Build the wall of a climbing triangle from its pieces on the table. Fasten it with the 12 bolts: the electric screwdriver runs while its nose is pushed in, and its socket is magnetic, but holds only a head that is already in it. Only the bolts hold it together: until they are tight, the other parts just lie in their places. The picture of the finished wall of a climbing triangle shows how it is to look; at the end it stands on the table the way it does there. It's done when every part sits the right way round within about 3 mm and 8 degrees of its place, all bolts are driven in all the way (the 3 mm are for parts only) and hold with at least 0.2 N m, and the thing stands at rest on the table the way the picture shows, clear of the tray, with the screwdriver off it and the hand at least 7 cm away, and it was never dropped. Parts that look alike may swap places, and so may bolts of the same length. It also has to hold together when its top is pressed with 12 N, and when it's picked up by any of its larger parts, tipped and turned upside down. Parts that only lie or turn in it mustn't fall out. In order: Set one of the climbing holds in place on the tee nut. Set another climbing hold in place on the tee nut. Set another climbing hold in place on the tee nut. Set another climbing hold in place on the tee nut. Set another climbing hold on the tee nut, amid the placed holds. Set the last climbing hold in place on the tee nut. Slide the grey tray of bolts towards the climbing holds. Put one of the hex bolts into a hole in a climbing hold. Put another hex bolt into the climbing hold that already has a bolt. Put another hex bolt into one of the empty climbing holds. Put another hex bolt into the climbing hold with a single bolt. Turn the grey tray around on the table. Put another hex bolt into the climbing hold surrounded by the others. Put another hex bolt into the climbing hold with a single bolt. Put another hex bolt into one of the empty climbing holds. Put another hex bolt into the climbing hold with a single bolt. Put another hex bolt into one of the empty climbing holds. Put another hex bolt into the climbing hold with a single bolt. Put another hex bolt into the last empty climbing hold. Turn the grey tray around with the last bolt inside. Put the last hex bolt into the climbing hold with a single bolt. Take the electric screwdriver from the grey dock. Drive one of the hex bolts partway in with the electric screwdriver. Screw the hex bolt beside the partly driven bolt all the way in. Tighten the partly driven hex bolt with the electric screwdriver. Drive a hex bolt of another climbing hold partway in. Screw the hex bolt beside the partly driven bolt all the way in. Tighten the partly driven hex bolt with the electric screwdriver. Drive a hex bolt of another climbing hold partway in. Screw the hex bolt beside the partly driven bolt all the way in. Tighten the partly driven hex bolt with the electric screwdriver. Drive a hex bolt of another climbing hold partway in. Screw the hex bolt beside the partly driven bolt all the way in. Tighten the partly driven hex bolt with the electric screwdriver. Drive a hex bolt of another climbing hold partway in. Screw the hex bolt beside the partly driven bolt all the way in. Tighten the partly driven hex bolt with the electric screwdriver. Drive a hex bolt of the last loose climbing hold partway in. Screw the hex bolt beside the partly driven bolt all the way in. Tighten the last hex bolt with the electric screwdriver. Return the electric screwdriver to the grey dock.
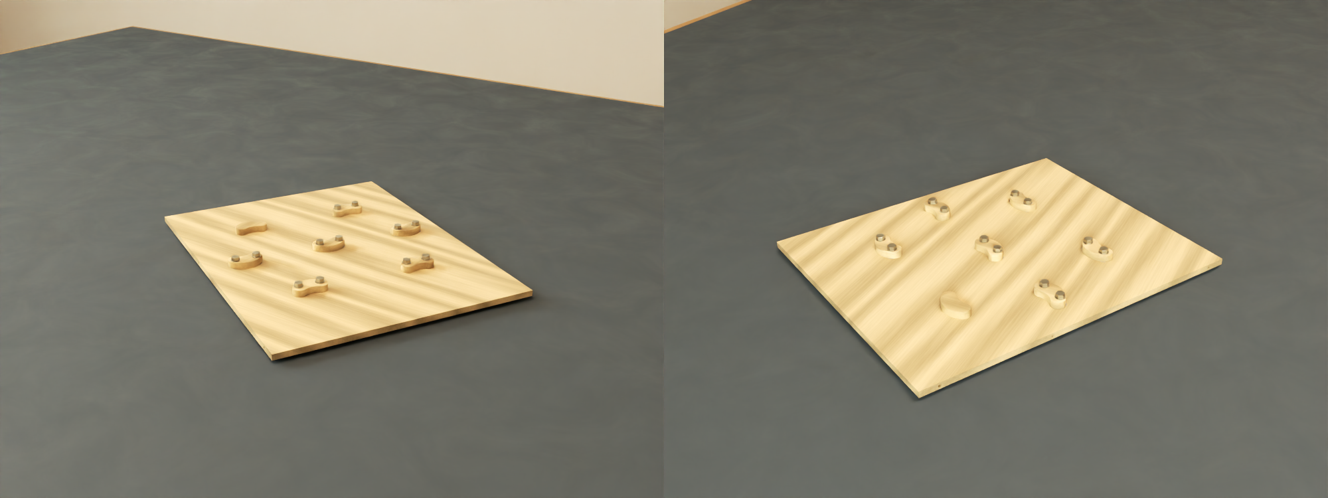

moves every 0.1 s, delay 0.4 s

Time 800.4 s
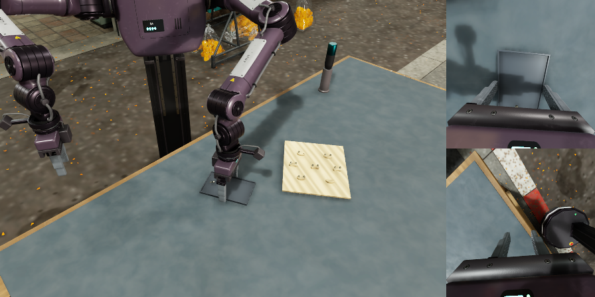C540 R392660422500600500477500597044e347569477 L502695437500600500465500406096e536590492

hold
hold
hold
hold
hold
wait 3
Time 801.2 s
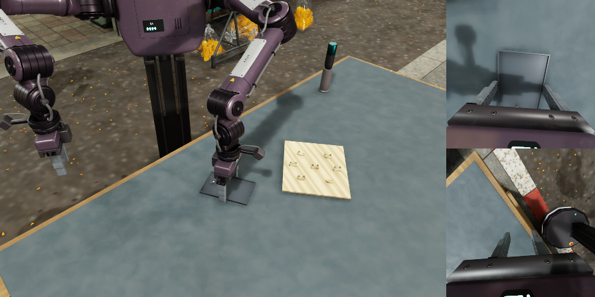C540 R392660422500600500477500597044e347569477 L502695437500600500465500406096e536590492

hold
hold
hold
hold
hold
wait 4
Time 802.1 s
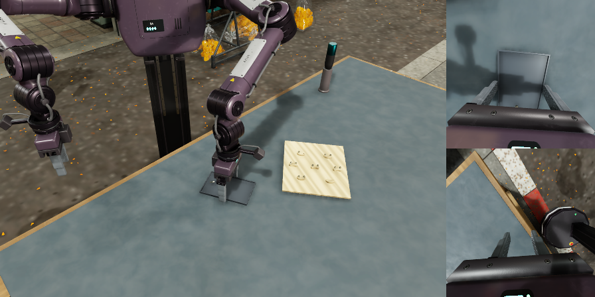C540 R392660422500600500477500597044e347569477 L502695437500600500465500406096e536590492

hold
hold
hold
hold
hold
